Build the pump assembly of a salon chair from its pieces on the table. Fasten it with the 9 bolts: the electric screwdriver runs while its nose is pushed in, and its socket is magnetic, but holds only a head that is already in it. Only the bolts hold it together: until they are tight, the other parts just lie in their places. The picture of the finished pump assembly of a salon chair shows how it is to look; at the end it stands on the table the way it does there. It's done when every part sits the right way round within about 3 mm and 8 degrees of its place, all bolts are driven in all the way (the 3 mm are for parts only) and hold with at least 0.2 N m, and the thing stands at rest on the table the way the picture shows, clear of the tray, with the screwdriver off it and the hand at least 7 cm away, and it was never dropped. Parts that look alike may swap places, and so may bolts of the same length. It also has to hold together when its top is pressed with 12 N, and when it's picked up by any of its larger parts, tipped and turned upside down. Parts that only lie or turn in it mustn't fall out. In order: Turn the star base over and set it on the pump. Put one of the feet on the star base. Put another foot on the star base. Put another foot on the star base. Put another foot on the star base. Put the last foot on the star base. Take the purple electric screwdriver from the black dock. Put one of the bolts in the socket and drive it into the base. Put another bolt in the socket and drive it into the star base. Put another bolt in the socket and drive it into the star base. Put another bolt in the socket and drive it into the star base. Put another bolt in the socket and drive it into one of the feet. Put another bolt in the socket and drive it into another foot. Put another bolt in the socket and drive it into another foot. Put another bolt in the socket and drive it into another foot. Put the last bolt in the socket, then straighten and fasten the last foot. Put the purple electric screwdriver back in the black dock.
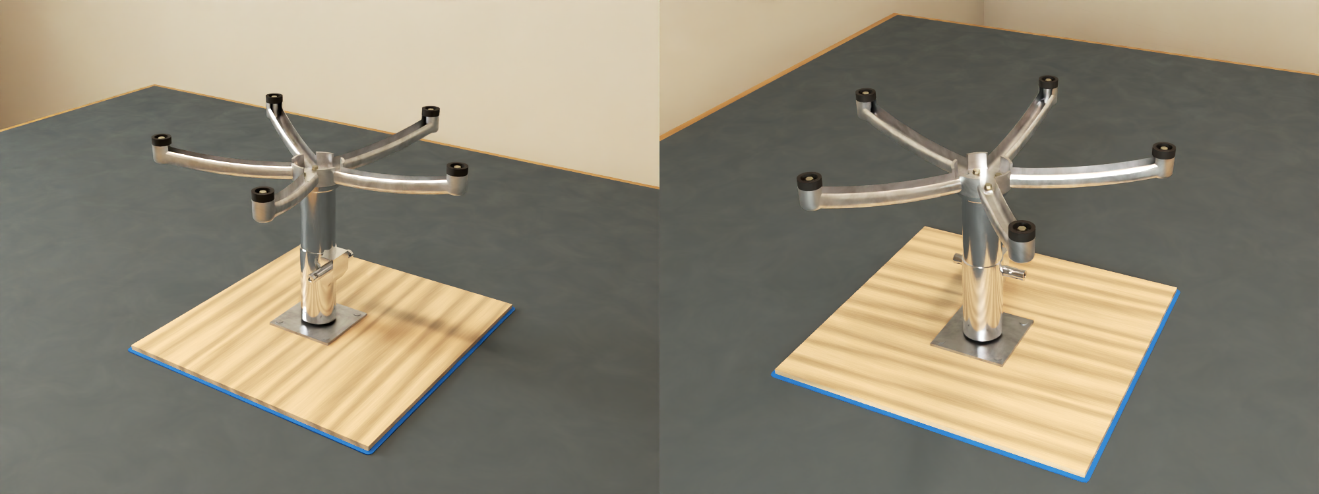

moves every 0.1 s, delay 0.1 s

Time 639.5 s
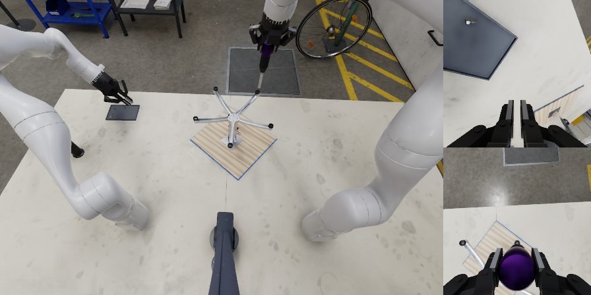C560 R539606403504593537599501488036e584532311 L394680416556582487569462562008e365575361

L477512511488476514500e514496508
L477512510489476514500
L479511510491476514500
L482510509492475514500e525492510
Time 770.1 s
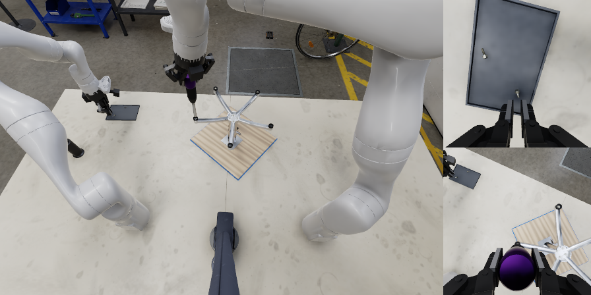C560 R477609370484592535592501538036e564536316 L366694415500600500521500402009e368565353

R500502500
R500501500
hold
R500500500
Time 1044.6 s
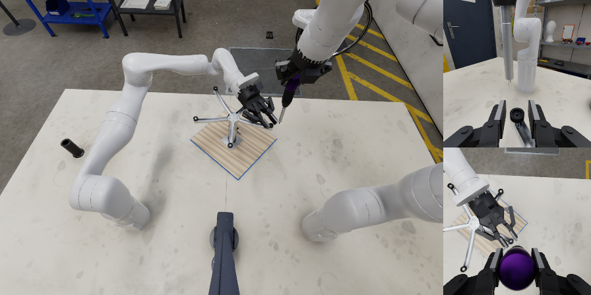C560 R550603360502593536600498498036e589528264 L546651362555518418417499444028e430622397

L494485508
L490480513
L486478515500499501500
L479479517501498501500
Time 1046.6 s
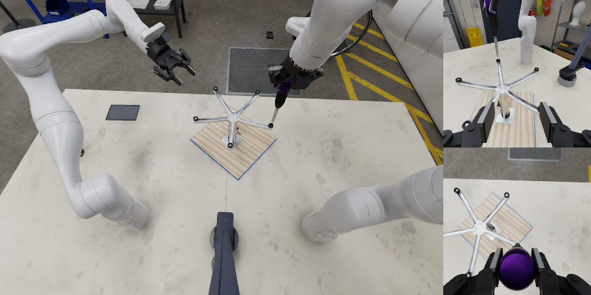C560 R546606361500591542600501497036e590529263 L470625395573537442438499421056e369591374

L453492515500501500505
L458492513
L463493511
L474495509
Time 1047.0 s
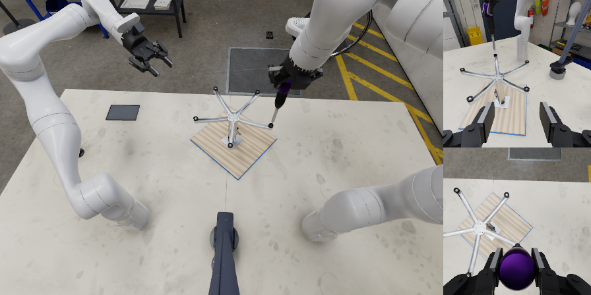C560 R546606361500591542600501497036e590529263 L450622401573537442438499421058e365593372

L484497506499501500497
L494499502
L498501501
hold
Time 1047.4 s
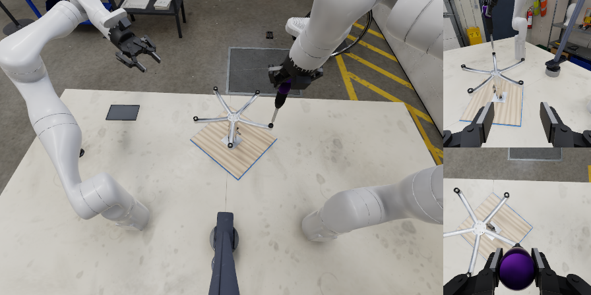C560 R546606361500591542600501497036e590529263 L441620404573537442438499422058e365595373

L501501500500500500500
hold
L500499500
hold
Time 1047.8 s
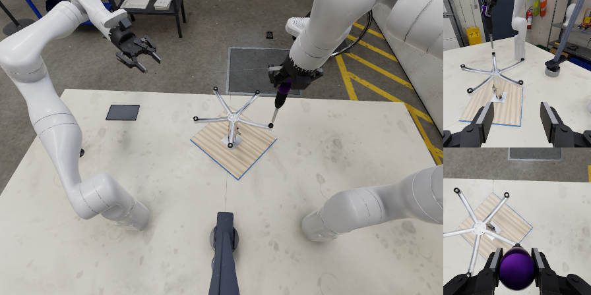C560 R546606361500591542600501497036e590529263 L441620404572537442438499422058e365595373

hold
hold
hold
hold
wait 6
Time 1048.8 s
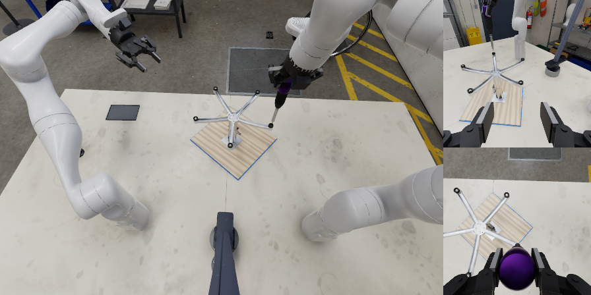C560 R546606361500591542600501497036e590529263 L441620404572537442438499422058e365595373

hold
hold
hold
hold
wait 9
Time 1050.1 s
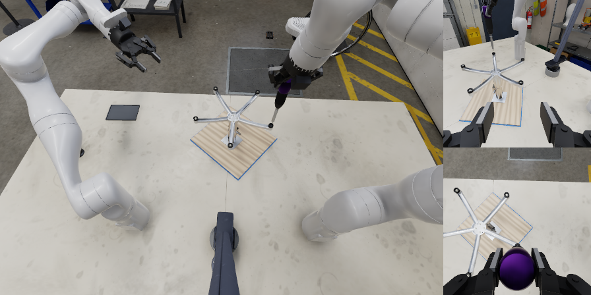C560 R546606361500591542600501497036e590529263 L441620404572537442438499422058e365595373

hold
hold
hold
hold
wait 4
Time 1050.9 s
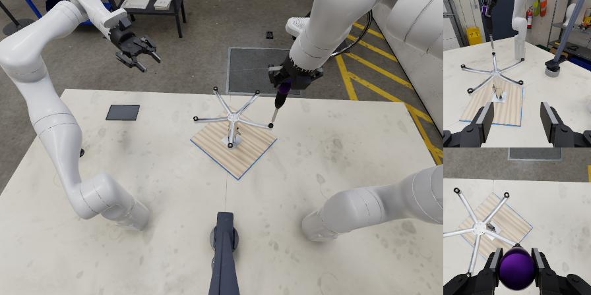C560 R546606361500591542600501497036e590529263 L441620404572537442438499422058e365595373

hold
hold
hold
hold
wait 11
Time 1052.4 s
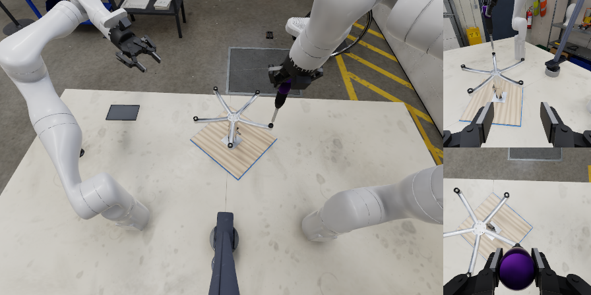C560 R546606361500591542600501497036e590529263 L441620404572537442438499422058e365595373

hold
hold
hold
hold
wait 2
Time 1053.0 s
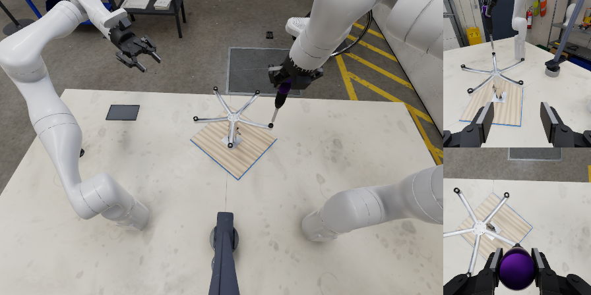C560 R546606361500591542600501497036e590529263 L441620404572537442438499422058e365595373

hold
hold
hold
hold
hold
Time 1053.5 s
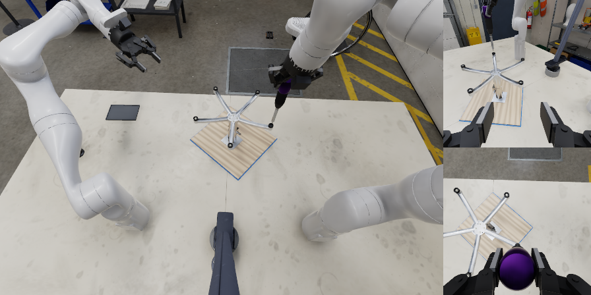C560 R546606361500591542600501497036e590529263 L441620404572537442438499422058e365595373

hold
hold
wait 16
R500500500
R500501500
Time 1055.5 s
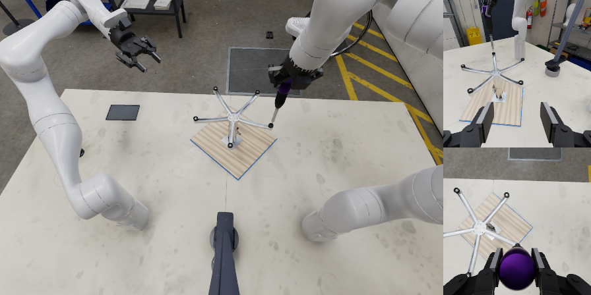C560 R546606361500591542600501497036e590529263 L441620404572537442438499422058e365595373

R500503500
R499505501
R499505500
R500505499
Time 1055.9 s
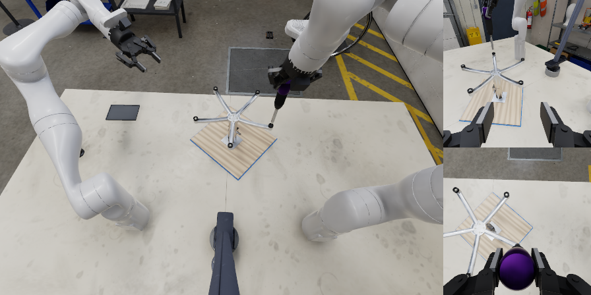C560 R546607361500591542600501497036e590529263 L441620404572537442438499422058e365595373

R500503499
R500502500
R500501500
R500501500
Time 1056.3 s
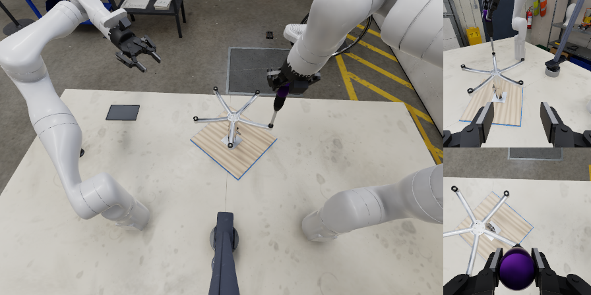C560 R546609361500591542600501497036e590529263 L441620404572537442438499422058e365595373

R500501500
hold
hold
R500500500
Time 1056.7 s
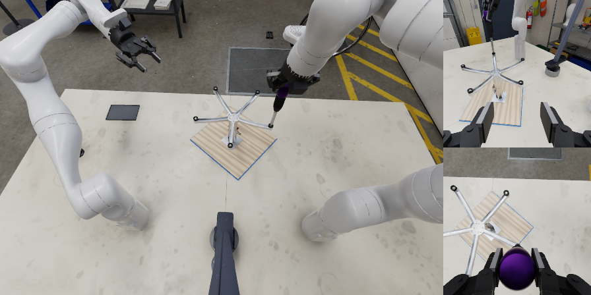C560 R546610361500591542600501497036e590529264 L441620404572537442438499422058e365595373

R500501500
hold
R500501500
R500501500
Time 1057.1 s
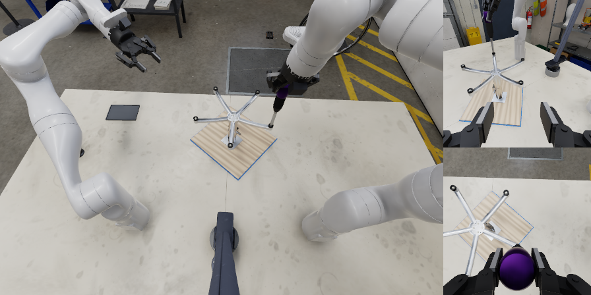C560 R546611361500591542600501497036e590529264 L441620404572537442438499422058e365595373

R500501500
hold
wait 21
R501499499
hold
